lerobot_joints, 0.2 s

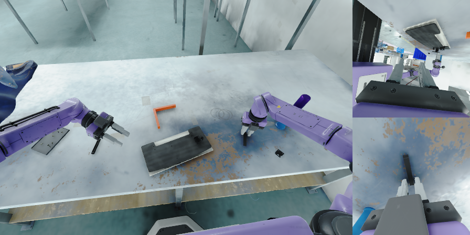R joints 62 69 100 90 54 88 20, 500 -415 20, 1 -1 -100, 40 92 -1, 21. L joints 86 51 72 81 8 -97 -80, 462 154 149, -46 -79 -41, 87 -50 0, 39. Torso joints 727. Base. Camera 125 -10 677, 61 -8 -78, -14 -99 0
{"right_j1.pos": 62.1, "right_j2.pos": 68.6, "right_j3.pos": 100.3, "right_j4.pos": 89.8, "right_j5.pos": 53.7, "right_j6.pos": 88.2, "right_j7.pos": 19.7, "right_grip.pos": 22, "left_j1.pos": 85.9, "left_j2.pos": 50.6, "left_j3.pos": 71.7, "left_j4.pos": 80.9, "left_j5.pos": 7.6, "left_j6.pos": -96.9, "left_j7.pos": -80.2, "left_grip.pos": 41, "t1.pos": 727.5, "forward.pos": 0.0, "left.pos": 0.0, "turn_left.pos": 0.0}

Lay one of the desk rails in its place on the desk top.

{"right_j1.pos": 61.5, "right_j2.pos": 68.2, "right_j3.pos": 100.0, "right_j4.pos": 89.2, "right_j5.pos": 53.8, "right_j6.pos": 87.2, "right_j7.pos": 20.0, "right_grip.pos": 22, "left_j1.pos": 85.9, "left_j2.pos": 50.6, "left_j3.pos": 71.7, "left_j4.pos": 80.9, "left_j5.pos": 7.6, "left_j6.pos": -96.9, "left_j7.pos": -80.2, "left_grip.pos": 41, "t1.pos": 727.5, "forward.pos": 0.1, "left.pos": 0.0, "turn_left.pos": 0.0}
